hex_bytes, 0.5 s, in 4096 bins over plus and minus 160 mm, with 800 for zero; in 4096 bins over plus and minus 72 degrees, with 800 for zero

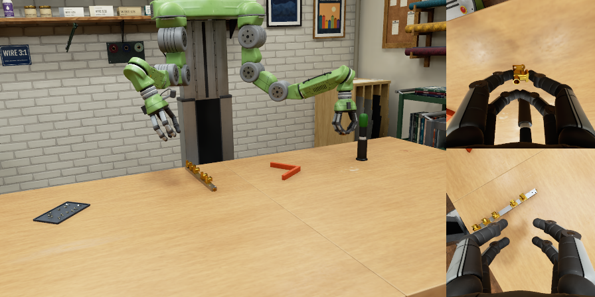R -201 287 1376, 42 91 -7, -16 0 -99, 41, tips 19 -29 146, 18 29 146, -18 28 147, -18 -29 147. L 539 389 1729, 1 99 -14, 99 0 10, 17, tips 19 16 146, 18 -17 146, -18 -6 143, -18 5 142. Base. Camera 1242, -1 25 97, 100 5 0

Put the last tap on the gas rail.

7FA8017FF800800800AB78008008008008008008008008008008008007FE7FC7FE7FF800800FB180080080080080080080080080080080080081D425805
